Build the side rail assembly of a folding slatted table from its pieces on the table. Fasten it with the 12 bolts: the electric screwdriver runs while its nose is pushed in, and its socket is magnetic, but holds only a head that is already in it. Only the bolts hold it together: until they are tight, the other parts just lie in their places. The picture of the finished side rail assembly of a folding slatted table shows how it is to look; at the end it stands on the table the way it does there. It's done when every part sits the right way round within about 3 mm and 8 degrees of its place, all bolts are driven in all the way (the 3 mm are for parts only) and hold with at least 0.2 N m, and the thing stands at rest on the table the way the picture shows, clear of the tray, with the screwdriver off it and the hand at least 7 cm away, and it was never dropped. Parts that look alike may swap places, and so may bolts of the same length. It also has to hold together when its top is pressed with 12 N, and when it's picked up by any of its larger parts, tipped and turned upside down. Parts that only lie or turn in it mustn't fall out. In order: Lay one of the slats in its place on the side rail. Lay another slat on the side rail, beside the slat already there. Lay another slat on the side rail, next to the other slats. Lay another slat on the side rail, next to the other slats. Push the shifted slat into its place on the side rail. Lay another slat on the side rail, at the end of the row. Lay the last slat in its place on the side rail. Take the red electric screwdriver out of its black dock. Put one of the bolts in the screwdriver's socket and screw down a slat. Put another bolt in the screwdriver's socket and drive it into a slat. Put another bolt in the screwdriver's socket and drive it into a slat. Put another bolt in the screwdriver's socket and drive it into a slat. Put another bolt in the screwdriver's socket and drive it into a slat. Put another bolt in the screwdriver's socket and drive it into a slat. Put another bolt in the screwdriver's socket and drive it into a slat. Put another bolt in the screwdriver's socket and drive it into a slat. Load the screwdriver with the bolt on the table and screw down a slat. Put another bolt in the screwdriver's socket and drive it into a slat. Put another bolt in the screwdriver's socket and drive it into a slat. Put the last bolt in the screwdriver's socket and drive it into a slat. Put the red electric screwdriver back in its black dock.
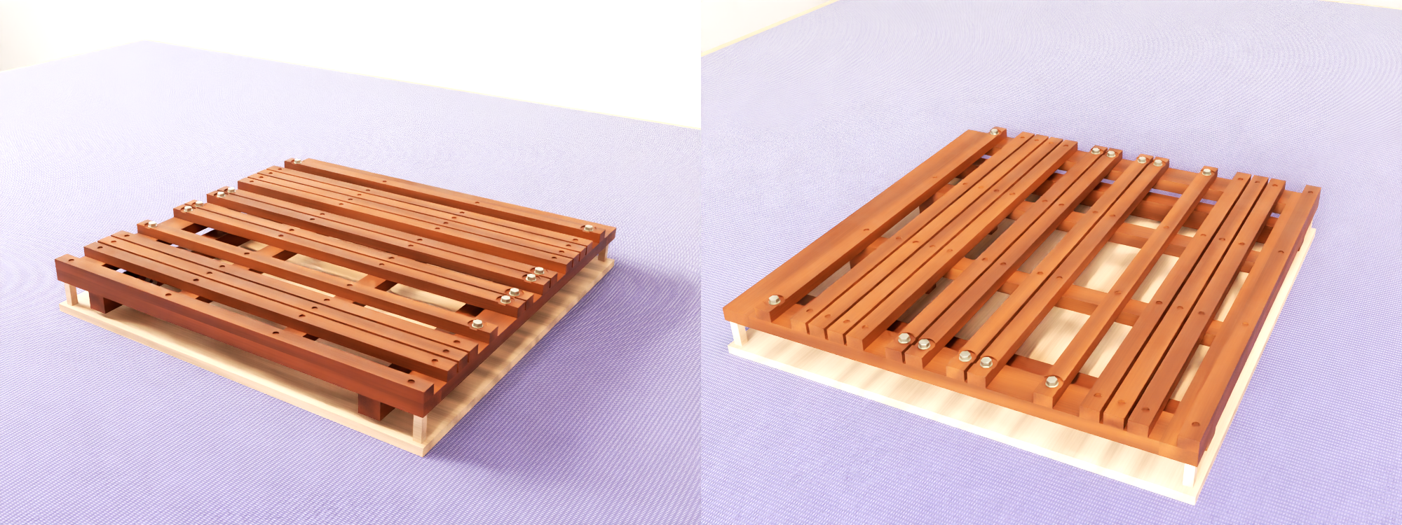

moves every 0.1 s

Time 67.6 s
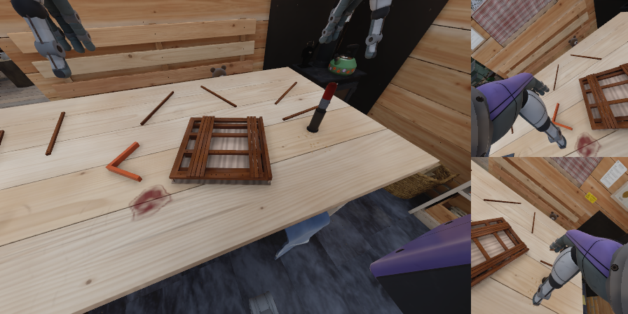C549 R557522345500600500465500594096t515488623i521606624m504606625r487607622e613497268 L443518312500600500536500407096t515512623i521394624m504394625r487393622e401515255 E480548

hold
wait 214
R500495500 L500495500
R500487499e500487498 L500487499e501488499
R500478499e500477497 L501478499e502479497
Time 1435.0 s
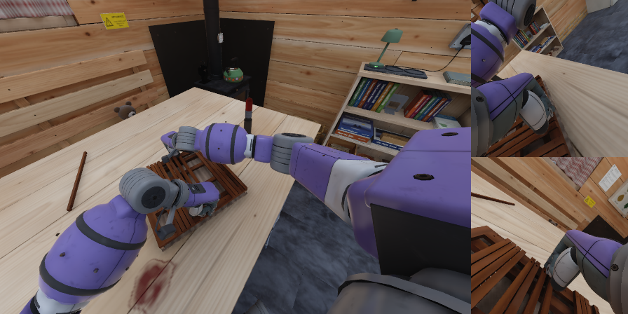C545 R433612367479595522433469567000t521544580i517548625m506544575r490540566e533567321 L479611303499600500419499441000t521456580i517453624m506456574r490460566e423585231 E463545

hold
hold
hold
hold
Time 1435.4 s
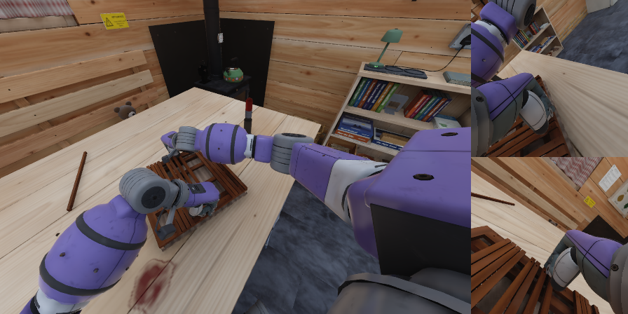C545 R434611367478595522433469567000t521544580i517548624m506544575r490540566e533567321 L479611303499600500419499441000t521456580i517452624m506456574r490460566e423585231 E463545

hold
hold
hold
hold
hold
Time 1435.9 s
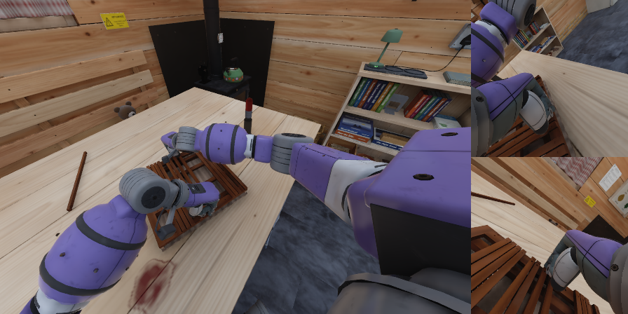C545 R433612367479595522433469567000t521544580i517548625m506544575r490540566e533567321 L479611303499600500419499441000t521456580i517453624m506456574r490460566e423585231 E463545

hold
hold
hold
hold
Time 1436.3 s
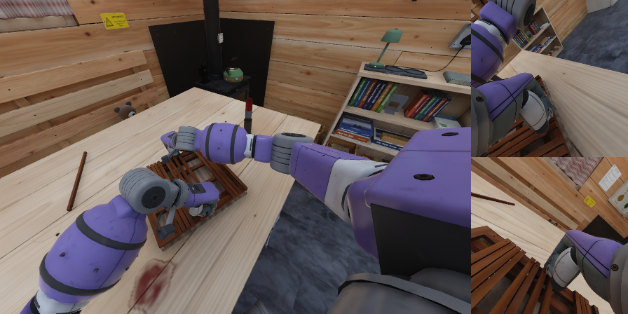C545 R434611367478595522433469567000t521544580i517548624m506544575r490540566e533567321 L479611303499600500419499441000t521456580i517453624m506456574r490460566e423585231 E463545

hold
hold
hold
hold
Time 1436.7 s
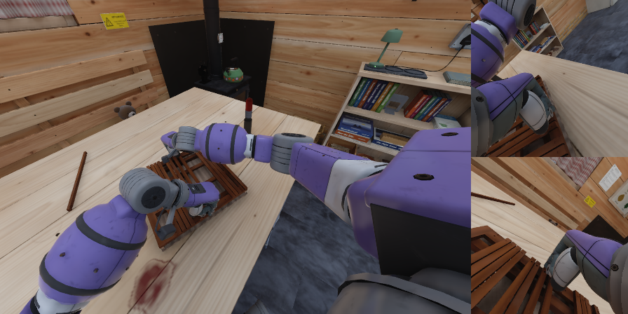C545 R433612367478595522433469567000t521544580i517548625m506544575r490540566e533567321 L479611303499600500419499441000t521456580i517453624m506456574r490460566e423585231 E463545

hold
hold
hold
hold
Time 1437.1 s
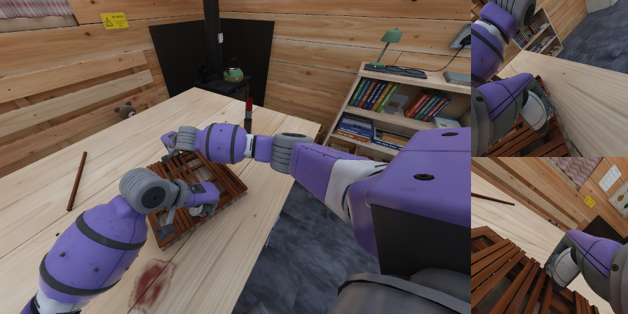C545 R433611367478595522433469567000t521544580i517548624m506544575r490540566e533567321 L479611303499600500419499441000t521456580i517453624m506456574r490460566e423585231 E463545

hold
hold
hold
hold
hold
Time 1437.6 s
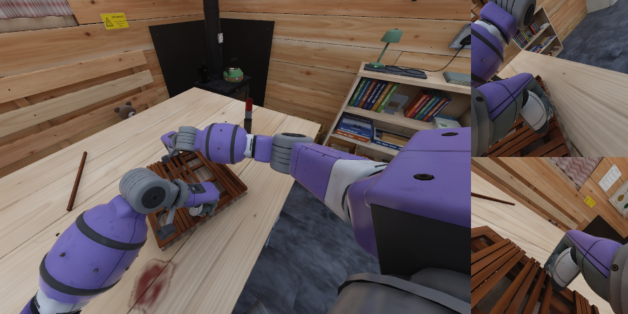C545 R433612367479595522433469567000t521544580i517548624m506544575r490540566e533567321 L479611303499600500419499441000t521456580i517452624m506456574r490460566e423585231 E463545

hold
hold
hold
hold
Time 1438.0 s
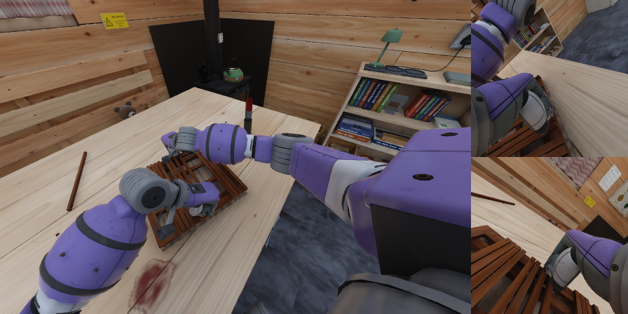C545 R433611367478595522433469567000t521544580i517548625m506544575r490540566e533567321 L479611303499600500419499442000t521456580i517453624m506456574r490460566e423585231 E463545

hold
hold
hold
hold
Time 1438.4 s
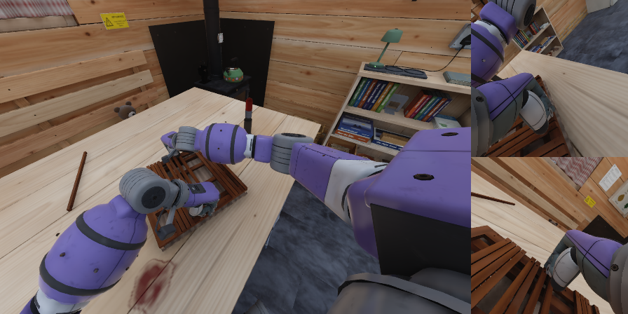C545 R433612367479595522433470567000t521544580i517548625m506544575r490540566e533567321 L479611303499600500419499441000t521456580i517453624m506456574r490460566e423585231 E463545

hold
hold
hold
hold
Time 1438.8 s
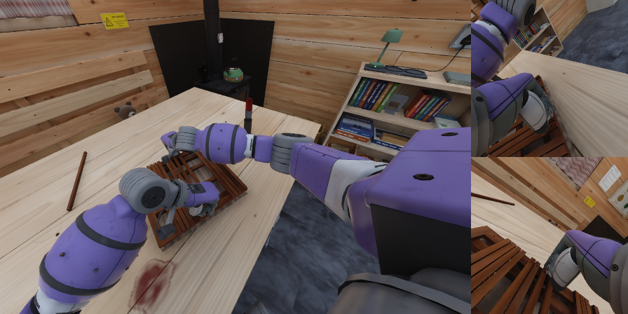C545 R434611367478595522433469567000t521544580i517548625m506544575r490540566e533567321 L479611303499600500419499441000t521456580i517452624m506456574r490460566e423585231 E463545

hold
hold
hold
hold
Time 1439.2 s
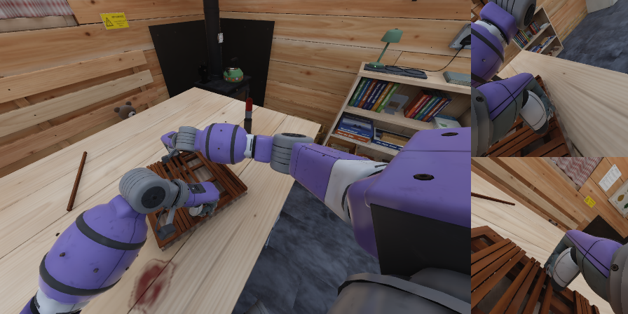C545 R434612367479595522433469567000t521544580i517548625m506544575r490540566e533567321 L479611303499600500419499441000t521456580i517452624m506456574r490460566e423585231 E463545

hold
hold
hold
hold
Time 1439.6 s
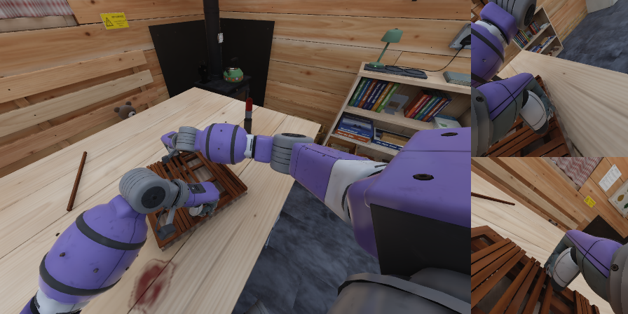C545 R434612367479595522433469567000t521544581i517548625m506544575r490540566e533567321 L479611303499600500419499441000t521456580i517452624m506456574r490460566e423585231 E463545

hold
hold
hold
hold
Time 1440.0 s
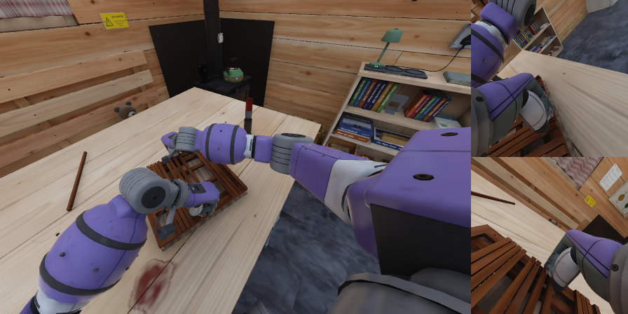C545 R434612367479595522433470568000t521544581i517549625m506544575r490540566e533567321 L479611303499600500419499441000t521456580i517452624m506456574r490460566e423585231 E463545

hold
hold
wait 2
Li500499500
hold
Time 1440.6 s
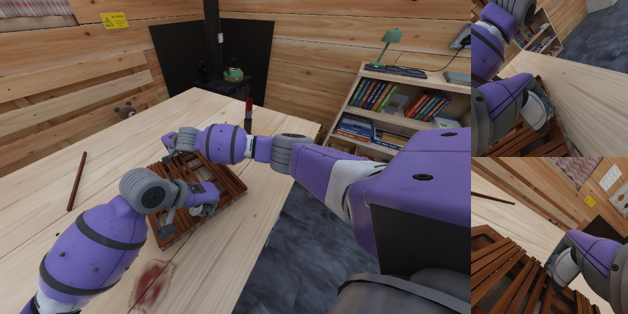C545 R434612367479595522433469567000t521544581i517548625m506544575r490540566e533567321 L479611303499600500419499441000t521456580i517453624m506456574r490460566e423585231 E463545

hold
hold
Li500498501
hold
hold
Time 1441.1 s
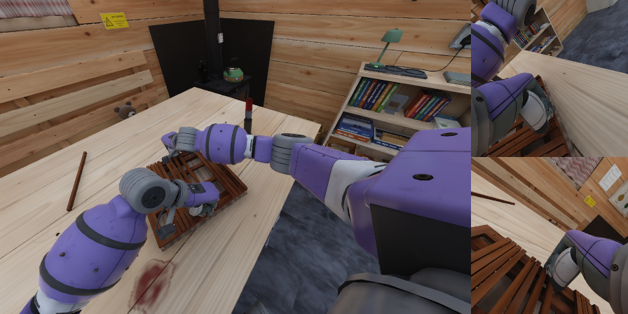C545 R434612367479595522433469567000t521544581i517548624m506544575r490540566e533567321 L479611303499600500419499441000t521456580i518453624m506456574r490460566e423585231 E463545

Li499497501
hold
hold
Li499500500
Li500501500
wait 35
Li500500499
hold
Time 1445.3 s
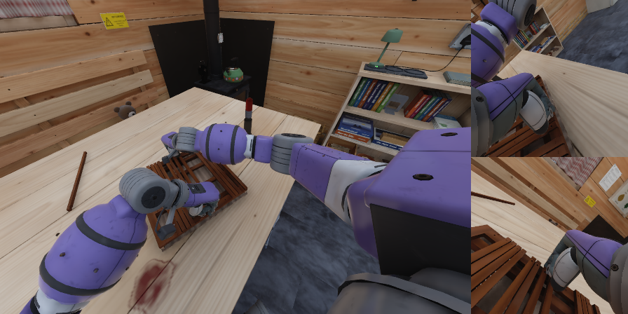C545 R434612367479595522433469567000t521544581i517548624m506544575r490540566e533567321 L479611303499600500419499441000t521456580i517453624m506456574r490460566e423585231 E463545

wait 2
Li500501500
Li500502500
Li500503499
Li501504499
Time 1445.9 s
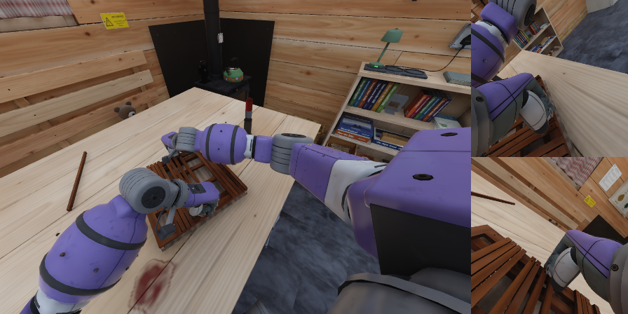C545 R434612367479595522433469567000t521544581i517547624m506544575r490540566e533567321 L479611303499600500419499441000t521456580i517453624m506456574r490460566e423585231 E463545

Li500501500
hold
Li500503499
Li500501500
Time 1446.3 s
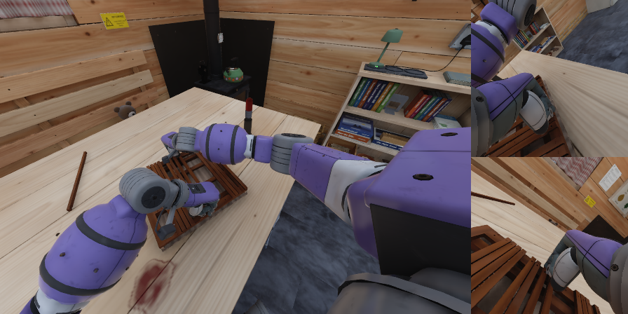C545 R434612367479595522433469567000t521544581i517547624m506544575r490540566e533567321 L479611303499600500419499441000t521456580i517454624m506456574r490460566e423585231 E463545

hold
Li500499500
hold
hold
hold
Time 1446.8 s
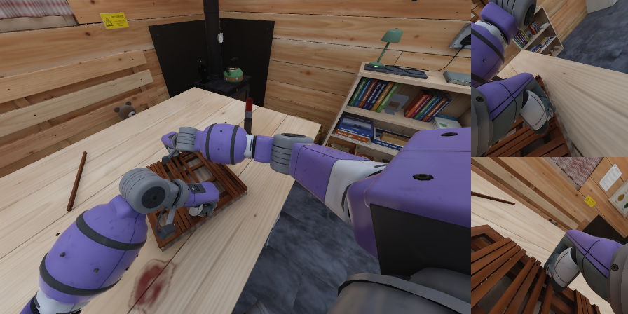C545 R434612367479595522433470567000t521544581i517548624m506544575r490540566e533567321 L479611303499600500419499441000t521456580i518455624m506456574r490460566e423585231 E463545

Li500499500
hold
hold
Li499498501
hold
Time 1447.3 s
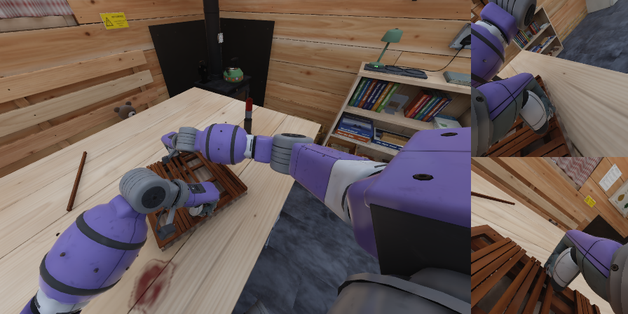C545 R434612367479595522433469567000t521544581i517547624m506544575r490540566e533567321 L479611303499600500419499441000t521456580i518455623m506456574r490460566e423585231 E463545

Li499496501
hold
hold
Li500498501
hold
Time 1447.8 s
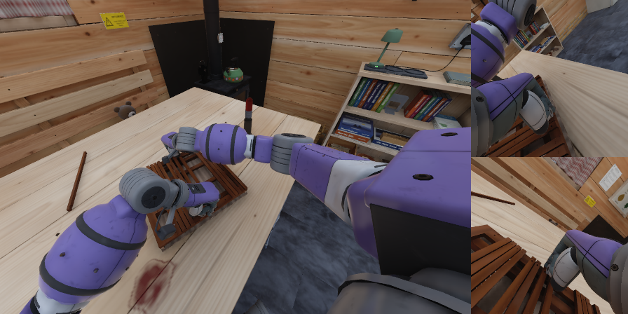C545 R434612367479595522433469567000t521544581i517547624m506544575r490540566e533567321 L479611303499600500419499441000t521456580i518454624m506456574r490460566e423585231 E463545

Li499497501
hold
Li500499500
hold
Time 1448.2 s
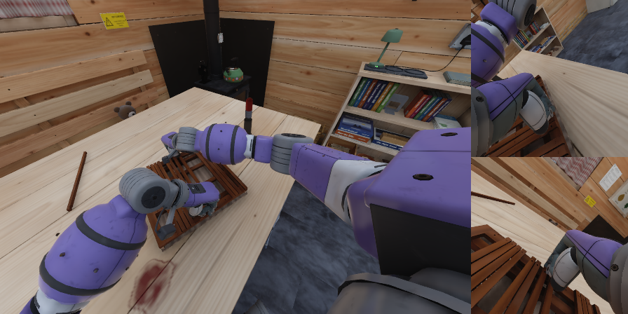C545 R434612367479595522433469567000t521544581i517548624m506544575r490540566e533567321 L479611303499600500419499441000t521456580i517453624m506456574r490460566e423585231 E463545

hold
hold
hold
hold
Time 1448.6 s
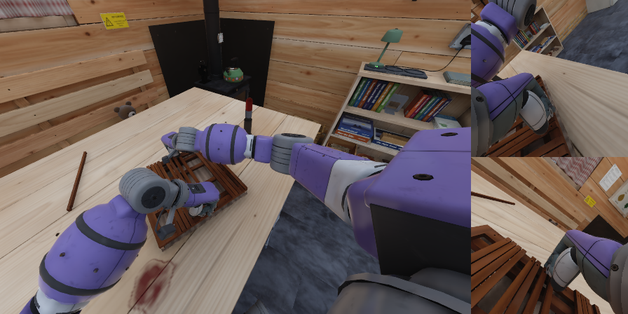C545 R434612367479595522433470567000t521544581i517548624m506544575r490540566e533567321 L479611303499600500419499441000t521456580i518454624m506456575r490460566e423585231 E463545

Li499498501
hold
hold
Li500498501
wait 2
Li499500500
R499500501 L501501499i499500500
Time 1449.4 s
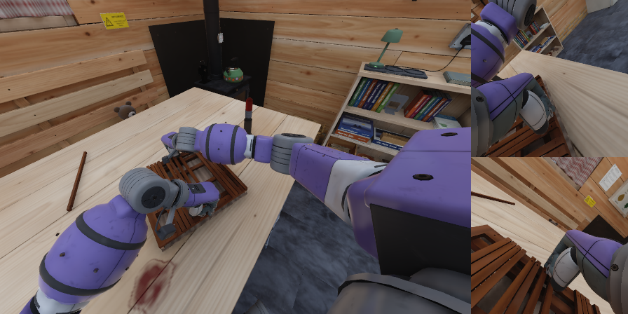C545 R434612367479595522433469567000t521544581i517548624m506544575r490540566e533567321 L479611303499600500419499441000t521456580i517452624m506456574r490460566e423585231 E463545

R498500502 L502500497
R497500503 L502500497
L501500498
hold
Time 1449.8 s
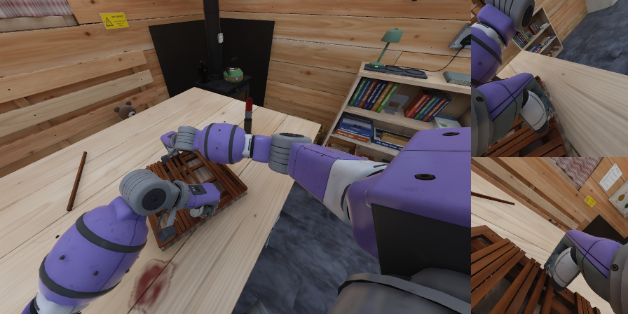C545 R433612368479595522433470567000t521544581i517547624m506544575r490540566e532567321 L480611302499600500419499441000t521456580i517452625m506456574r490460566e423585230 E463545

hold
hold
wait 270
R500496501
R499488501 L500501499
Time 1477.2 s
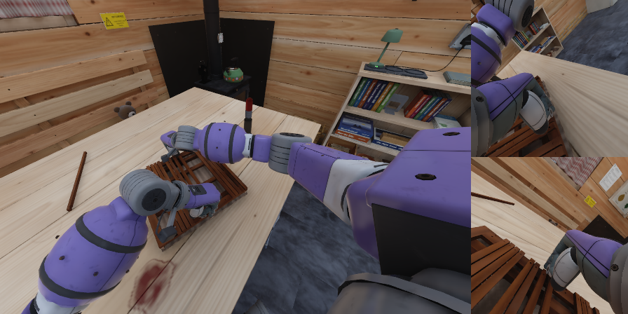C545 R433611368479595522433470567000t521544581i517547624m506544575r490540566e532567321 L480611302499600500419499441000t521456580i517452625m506456574r490460566e423585230 E463545

R499480502
R498477501 L499501499
R499481502 L498501500
R499490501
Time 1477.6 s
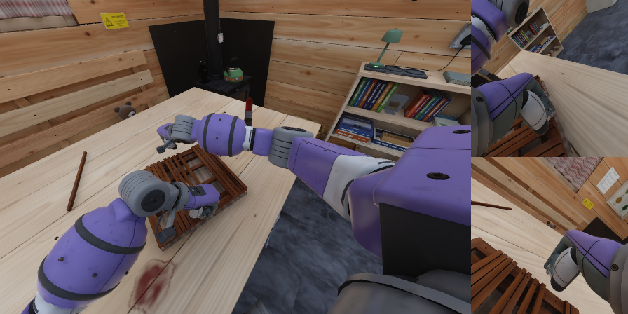C545 R432603369479595522433469567000t521544581i517547624m506544575r490540566e532564323 L479612302499600500419499441000t521456580i517452625m506456574r490460566e423585230 E463545

L499500501
L499500502
R500500500 L499500502
L499500503
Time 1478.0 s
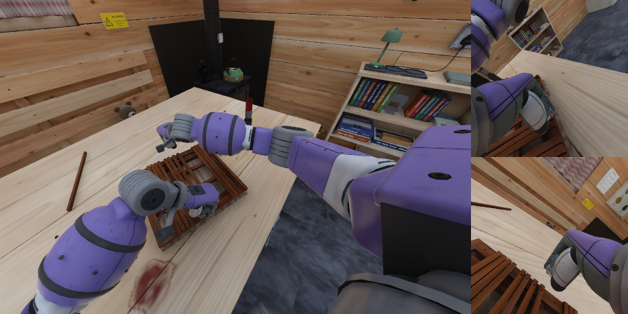C545 R432603369479595522433470567000t521544580i517547624m506544575r490540566e532563323 L479612303499600500419499441000t521456580i517452625m506456574r490460566e423585230 E463545

L498500503
L498500503
L498500503
L498500503
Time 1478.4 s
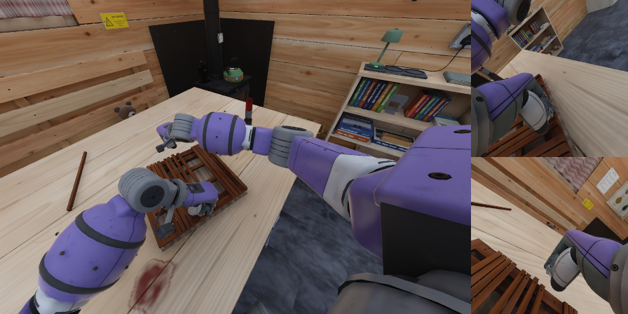C545 R432603369479595522433469567000t521544581i517547624m506544575r490540566e532563323 L478612304499600500419499441000t521456580i517452624m506456574r490460566e423585231 E463545

L498501503
L498501503
L498500503
L498499503
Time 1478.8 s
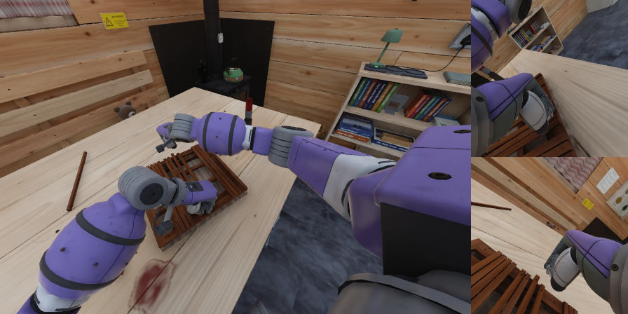C545 R432603369479595522433470567000t521544581i517547624m506544575r490540566e532563323 L477612305499600500419499442000t521456580i517452624m506456574r490460566e423585231 E463545

L499500503
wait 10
L499500500
hold
hold
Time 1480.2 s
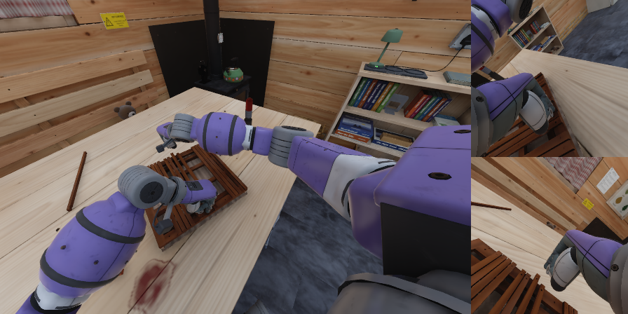C545 R432603369479595522433469567000t521544581i517547624m506544575r490540566e532563323 L477612306499600500419499441000t521456580i517452625m506456574r490460566e423584232 E463545

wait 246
L500500501
L499500502
hold
L499499501
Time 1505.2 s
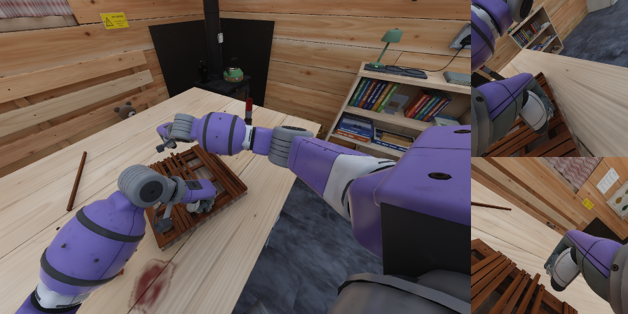C545 R432603369479595522433470567000t521544581i517547624m506544575r490540566e532563323 L477612306499600500419499441000t521456580i517452625m506456574r490460566e423584232 E463545

hold
hold
hold
L501500500
L502499499
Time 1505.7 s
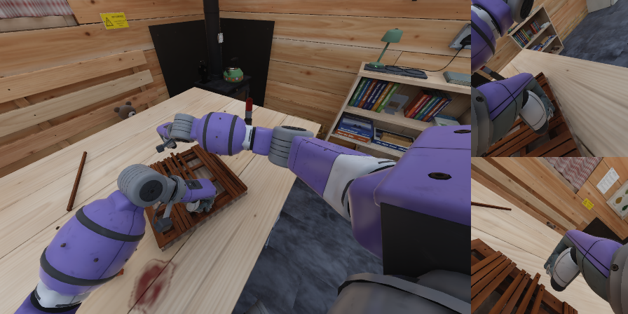C545 R432603369479595522433470567000t521544581i517547624m506544575r490540566e532563323 L477611306499600500419499441000t521456580i517452625m506456574r490460566e423584232 E463545

L502496499
L502493499
L501488499
L499483500
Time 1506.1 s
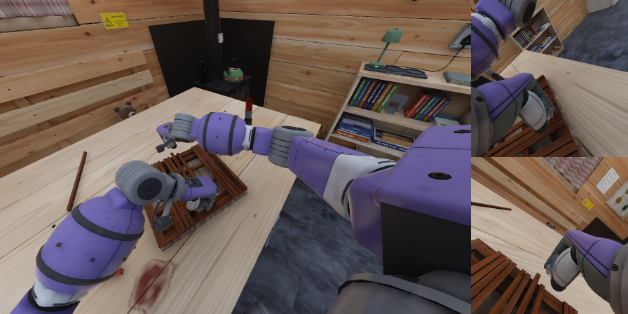C545 R432603369479595522433469567000t521544581i517547624m506544575r490540566e532563323 L477608306499600500419499441000t521456580i517452625m506456574r490460566e422583233 E463545

L499481501
L499482501
L499488500
hold
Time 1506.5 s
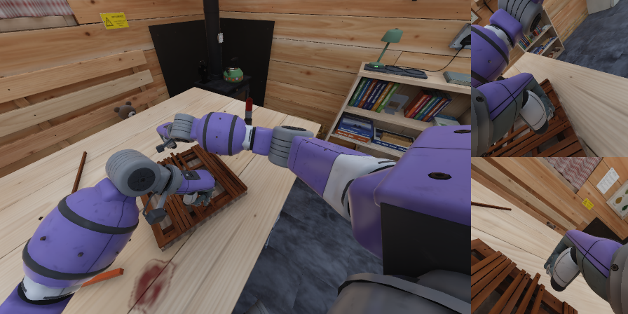C545 R432603369479595522433469567000t521544581i517547624m506544575r490540566e532563323 L477602306499600500419499441000t521456580i517452625m506456574r490460566e421581235 E463545

L500499500
hold
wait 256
B501498504
B503493517
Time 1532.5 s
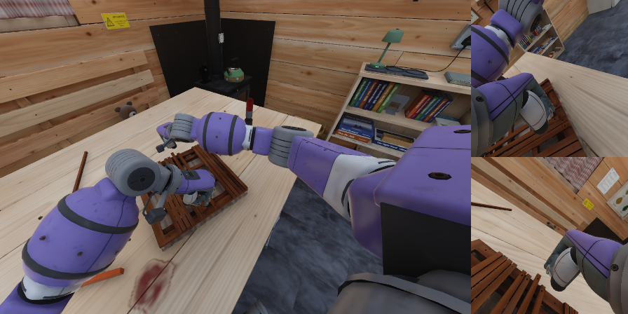C545 R432603369479595522432469567000t521544581i517547624m506544575r490540566e532563323 L477601306499600500419499441000t521456580i517452625m506456574r490460566e421581236 E463545

L500500501 B507486534
B510480550
B513475561
B514473567
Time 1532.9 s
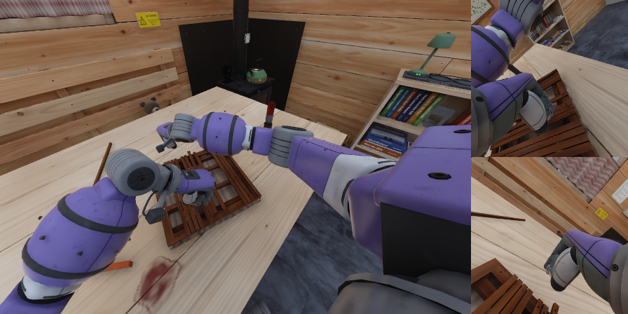C545 R431604370479595522433469567000t521544581i517547624m506544575r490540566e533565322 L475602307499600500419499441000t521456580i517452625m506456574r490460566e419582237 E463545

B514473568
B512476560
B510481548
B507487533
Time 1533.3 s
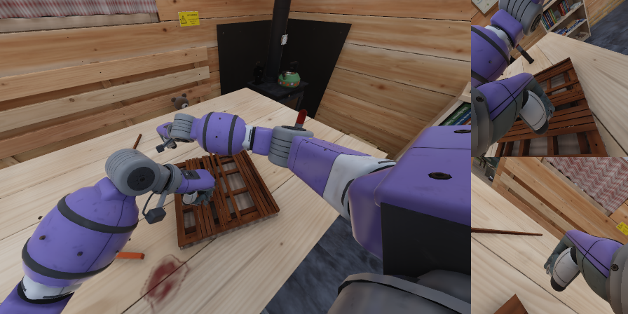C545 R432601370479595522432470567000t521544581i517547624m506544575r490540566e534562324 L478600308499600500419499441000t521456580i517452625m506456574r490460566e422579237 E463545

B503494516
hold
hold
hold
